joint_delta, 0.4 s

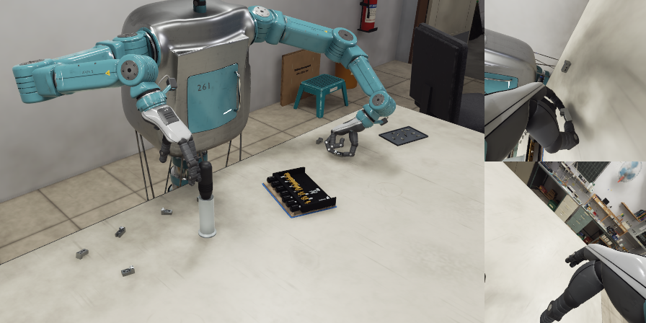R joints 106 81 -84 112 76 -70 34, 507 -396 268, 0 0 -100, 100 0 0, 96, tips 15 -12 123, 21 106 124, 4 106 125. L joints 73 58 -90 79 123 -82 -158, 413 305 6, 15 -42 -89, 94 35 0, 13, tips 18 -28 106, 18 -67 107, 7 -45 63. Torso joints 254. Base. Camera 1329 -959 823, -65 59 -48, 67 74 0

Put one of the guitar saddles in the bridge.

R500499500499501499500500t500500500 L432516561464563498369487t501493498i501507498m500500500 B500500500
